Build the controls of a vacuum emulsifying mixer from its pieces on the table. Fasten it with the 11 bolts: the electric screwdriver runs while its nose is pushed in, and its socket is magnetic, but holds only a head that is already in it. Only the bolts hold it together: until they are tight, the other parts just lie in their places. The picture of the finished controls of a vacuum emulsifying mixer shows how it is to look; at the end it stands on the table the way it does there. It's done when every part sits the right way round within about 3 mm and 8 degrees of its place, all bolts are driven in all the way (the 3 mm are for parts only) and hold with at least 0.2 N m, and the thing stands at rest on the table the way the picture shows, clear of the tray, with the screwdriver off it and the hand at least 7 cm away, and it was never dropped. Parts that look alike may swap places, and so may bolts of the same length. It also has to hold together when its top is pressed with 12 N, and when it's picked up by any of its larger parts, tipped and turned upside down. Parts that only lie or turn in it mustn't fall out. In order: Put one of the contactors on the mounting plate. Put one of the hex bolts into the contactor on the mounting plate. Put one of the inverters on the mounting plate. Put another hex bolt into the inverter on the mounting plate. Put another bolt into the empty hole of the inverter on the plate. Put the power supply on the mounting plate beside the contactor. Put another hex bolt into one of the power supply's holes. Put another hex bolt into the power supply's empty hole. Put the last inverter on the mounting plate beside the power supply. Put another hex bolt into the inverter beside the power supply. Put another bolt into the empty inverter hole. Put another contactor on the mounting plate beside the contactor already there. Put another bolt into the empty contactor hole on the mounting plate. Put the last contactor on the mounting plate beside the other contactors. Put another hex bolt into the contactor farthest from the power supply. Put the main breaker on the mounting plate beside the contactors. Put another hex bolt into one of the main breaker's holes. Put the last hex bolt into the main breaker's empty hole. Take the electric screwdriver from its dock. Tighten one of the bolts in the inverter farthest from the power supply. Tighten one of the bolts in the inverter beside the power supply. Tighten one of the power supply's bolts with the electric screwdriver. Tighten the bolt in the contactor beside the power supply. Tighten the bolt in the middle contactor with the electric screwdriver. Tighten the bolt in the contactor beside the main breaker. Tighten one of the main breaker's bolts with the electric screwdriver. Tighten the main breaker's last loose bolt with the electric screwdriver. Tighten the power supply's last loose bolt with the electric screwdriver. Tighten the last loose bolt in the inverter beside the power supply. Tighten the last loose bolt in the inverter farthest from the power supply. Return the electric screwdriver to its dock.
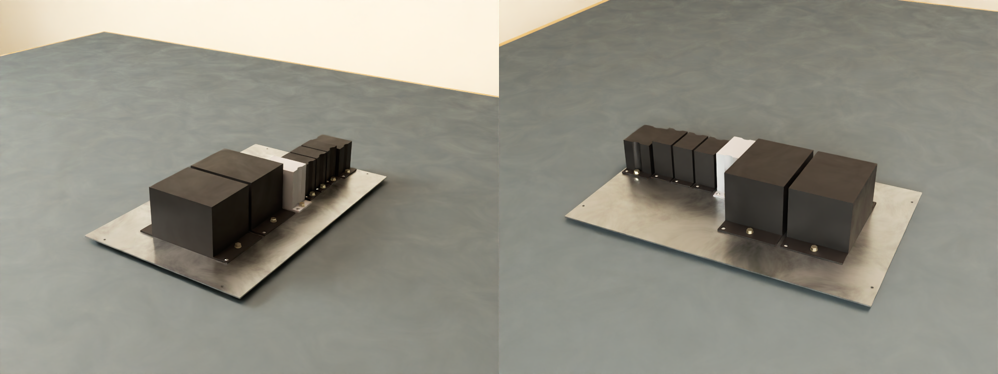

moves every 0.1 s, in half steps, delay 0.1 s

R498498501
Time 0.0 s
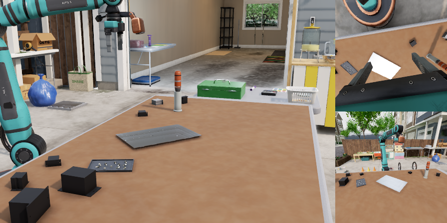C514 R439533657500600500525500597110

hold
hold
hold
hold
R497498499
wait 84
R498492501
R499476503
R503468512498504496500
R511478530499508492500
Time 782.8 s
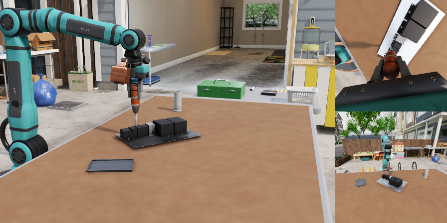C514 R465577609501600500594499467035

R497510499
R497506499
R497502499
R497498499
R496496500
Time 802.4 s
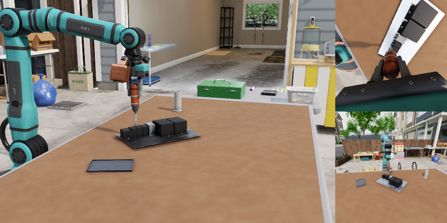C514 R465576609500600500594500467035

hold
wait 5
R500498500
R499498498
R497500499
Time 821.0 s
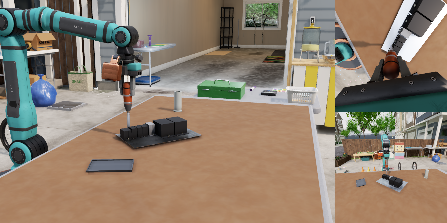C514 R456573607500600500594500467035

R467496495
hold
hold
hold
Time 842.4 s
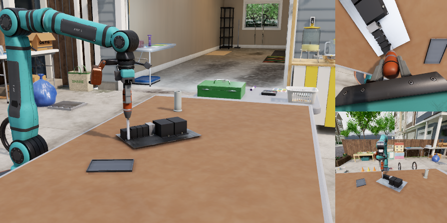C514 R459578592500600500526500403035

hold
hold
R498504501
hold
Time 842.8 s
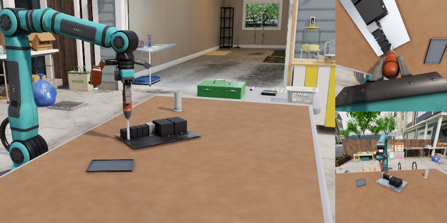C514 R459578592500600500526500403035

hold
hold
hold
hold
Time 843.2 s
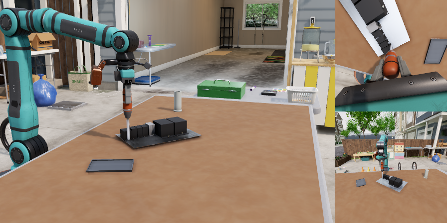C514 R459578592500600500526500403035

hold
hold
hold
hold
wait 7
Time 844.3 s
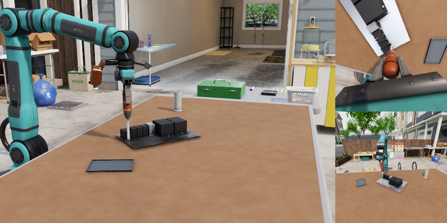C514 R459578592500600500526500403035

hold
hold
hold
hold
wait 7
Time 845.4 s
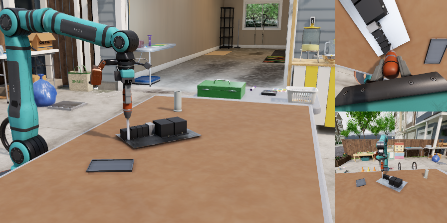C514 R459578592500600500526500403035

hold
hold
hold
hold
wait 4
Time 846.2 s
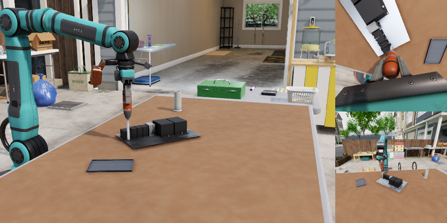C514 R459578592500600500526500403035

hold
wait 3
R498496501
R498484501
R506476499
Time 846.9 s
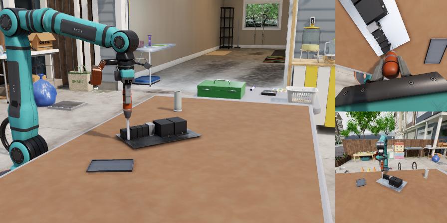C514 R459577592500600500526500403035

R519470498
R540472507
R558482518
R572492530
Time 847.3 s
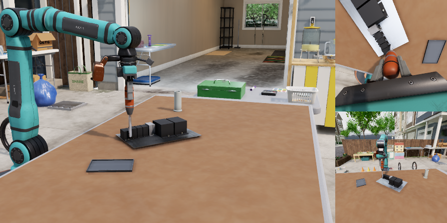C514 R465573593500600500526500403035

R575496537
R571496537
R563496534
R551496526
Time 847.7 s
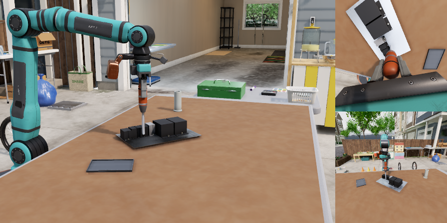C514 R477573599500600500526500403035

R540496522
R524496516
hold
R502494504
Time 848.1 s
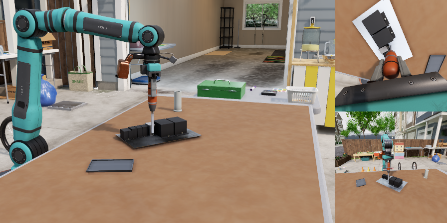C514 R484573602500600500526500403035

hold
hold
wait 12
R497496503
R494500511
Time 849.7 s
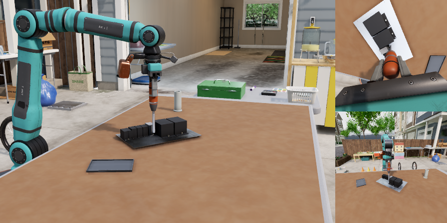C514 R484573603500600500526500403035

R491502519
R491504519
R495506513
R496506506
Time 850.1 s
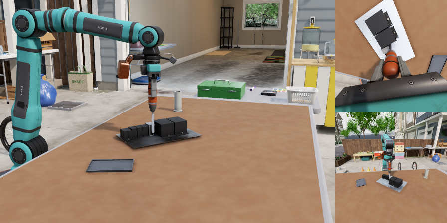C514 R483575605500600500526500403035

R497506503
R496502502
R498500501
R498500501
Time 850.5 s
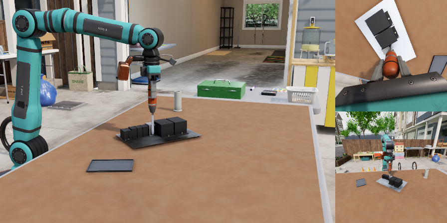C514 R483576606500600500526500403035

R498502501
hold
R498500501
hold
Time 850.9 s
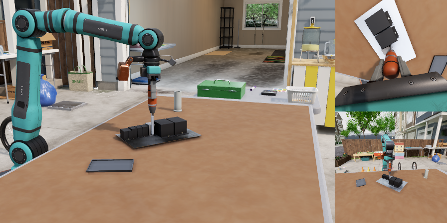C514 R483576606500600500526500403035

R498502501
hold
R497504499
hold
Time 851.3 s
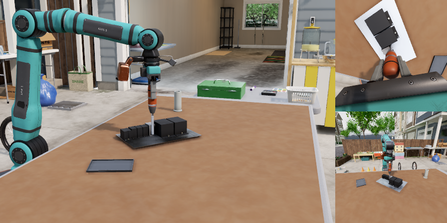C514 R483577606500600500526500403035

hold
R498502501
hold
hold
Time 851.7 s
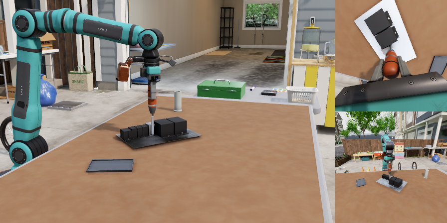C514 R483577606500600500526500403035

R498504501
hold
R496506502
R498504501
